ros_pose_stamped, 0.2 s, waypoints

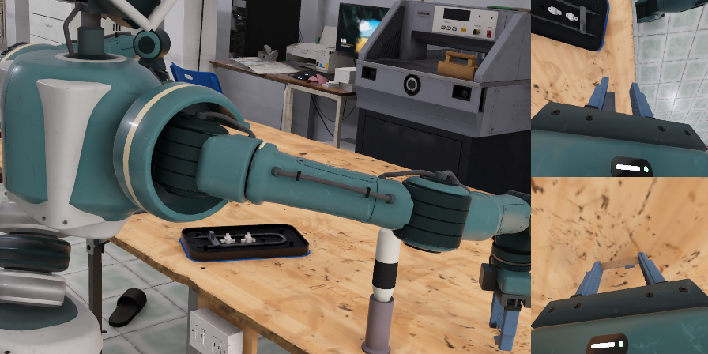R 535 -440 39, 1 0 -100, -74 -68 -1, 62. L 330 303 217, 0 0 -100, -93 37 0, 38. Base. Camera -486 -954 592, 65 71 -28, 75 -66 6
right_pose: {position: {x: 0.5354, y: -0.4396, z: 0.0394}, orientation: {x: -0.916, y: 0.402, z: -0.006, w: 0.003}}
right_gripper: {position: 0.0625}
left_pose: {position: {x: 0.3301, y: 0.3028, z: 0.2170}, orientation: {x: 0.562, y: -0.827, z: -0.002, w: 0.000}}
left_gripper: {position: 0.0379}
base: {forward: 0.0000, left: 0.0000, turn_left: 0.000}

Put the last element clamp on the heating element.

right_pose: {position: {x: 0.5349, y: -0.4384, z: 0.0840}, orientation: {x: -0.916, y: 0.402, z: -0.005, w: 0.003}}
right_gripper: {position: 0.0525}
left_pose: {position: {x: 0.3300, y: 0.3028, z: 0.2170}, orientation: {x: 0.561, y: -0.828, z: -0.003, w: -0.001}}
base: {forward: 0.0000, left: 0.0002, turn_left: 0.000}
